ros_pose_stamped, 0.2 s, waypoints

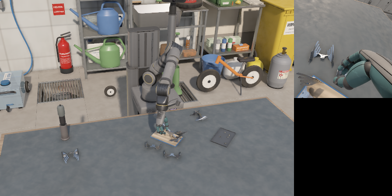R 517 -57 864, -3 37 -93, 61 -73 -31, 17, tips 13 25 104, 18 54 105, 3 54 105. Base. Camera 1736 -502 1843, -82 23 -52, 26 96 1
pose: {position: {x: 0.5170, y: -0.0569, z: 0.8637}, orientation: {x: -0.930, y: -0.317, z: -0.046, w: 0.181}}
gripper: {position: 0.0171}
thumb: {thumb_x: 0.0129, thumb_y: 0.0246, thumb_z: 0.1042}
index: {index_x: 0.0178, index_y: 0.0541, index_z: 0.1054}
middle: {middle_x: 0.0030, middle_y: 0.0544, middle_z: 0.1054}
base: {forward: 0.0000, left: 0.0000, turn_left: 0.000}

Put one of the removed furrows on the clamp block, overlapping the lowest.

pose: {position: {x: 0.5097, y: -0.0799, z: 0.8555}, orientation: {x: -0.959, y: -0.218, z: -0.040, w: 0.177}}
gripper: {position: 0.0172}
index: {index_x: 0.0177, index_y: 0.0542, index_z: 0.1054}
middle: {middle_x: 0.0030, middle_y: 0.0546, middle_z: 0.1055}
base: {forward: 0.0000, left: 0.0002, turn_left: 0.000}
